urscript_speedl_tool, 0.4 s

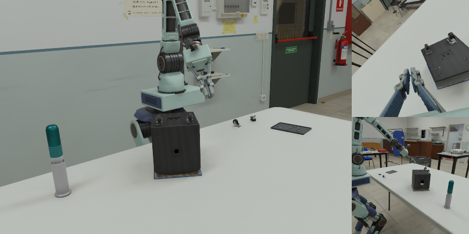R 101 211 1008, 17 68 -71, -98 21 -3, 6. Base. Camera 1216, -1 28 96, 100 5 0

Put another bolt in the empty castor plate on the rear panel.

speedl(in_tool([0.048, 0.115, 0.018, -0.26, 0.19, 0.02]), a=5)
rq_move(254)
set_base([0.000, 0.000, 0.000])
